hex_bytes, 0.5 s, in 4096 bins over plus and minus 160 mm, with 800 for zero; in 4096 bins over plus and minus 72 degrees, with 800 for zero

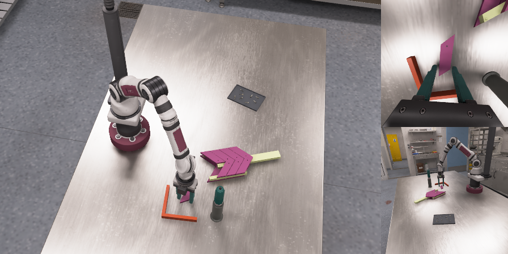R -3 1501 784, 0 100 0, 93 0 -36, 39. Camera 1514, 1 80 60, 100 -1 0

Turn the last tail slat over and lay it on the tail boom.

8788027D2800800800843
